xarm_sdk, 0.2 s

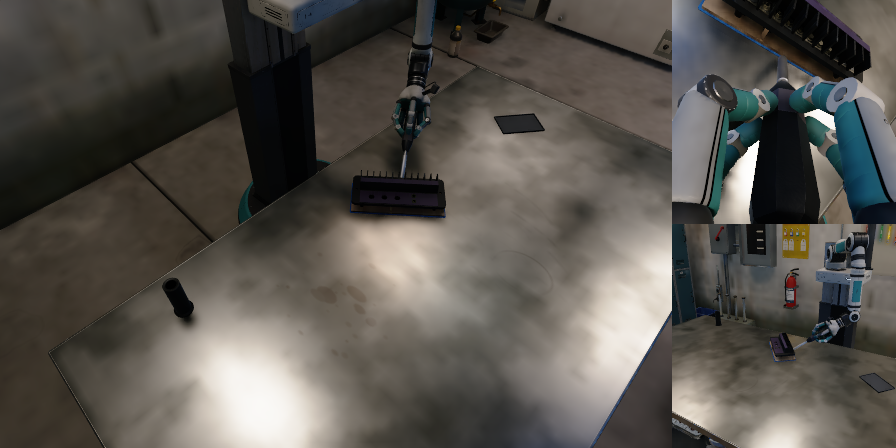R 494 48 93, 44 -73 -52, -90 -36 -25, 26, tips 0 -21 144, 21 -7 145, 12 16 145, -13 17 145, -21 -8 145. Base. Camera 1103 -917 973, -45 47 -76, 73 69 -1
arm.set_servo_cartesian([493.9, 47.5, 92.6, -154.0, -54.5, -90.0])
arm.set_gripper_position(137)
arm.move_thumb(0.0, -21.3, 144.3)
arm.move_index(20.5, -7.5, 144.8)
arm.move_middle(12.3, 15.9, 145.1)
arm.move_ring(-12.6, 16.7, 144.9)
arm.move_little(-20.9, -7.6, 144.7)
base.move(0.0, 0.0, 0.0)

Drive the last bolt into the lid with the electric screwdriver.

arm.set_servo_cartesian([492.1, 49.9, 94.6, -153.9, -54.5, -90.0])
arm.set_gripper_position(57)
arm.move_thumb(0.0, 6.1, 126.0)
arm.move_index(-18.7, 1.6, 113.6)
arm.move_middle(-11.3, -11.4, 118.9)
arm.move_ring(12.9, -11.1, 115.9)
arm.move_little(20.1, -2.2, 109.7)
